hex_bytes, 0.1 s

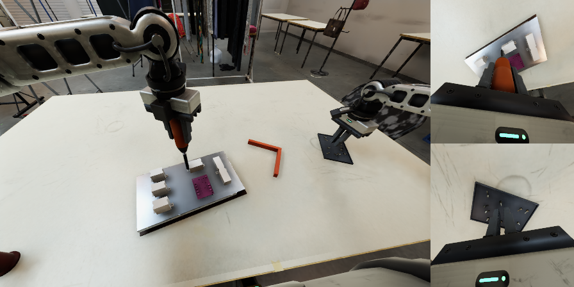R 474 401 397, 0 100 0, -26 0 97, 9. L -90 251 270, 0 100 0, 94 0 -35, 34. Base. Head -8 46. Camera 440, 0 72 69, 100 0 0

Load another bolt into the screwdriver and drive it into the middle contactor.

800800800800800800E97801800808800800800FFF800800800800800
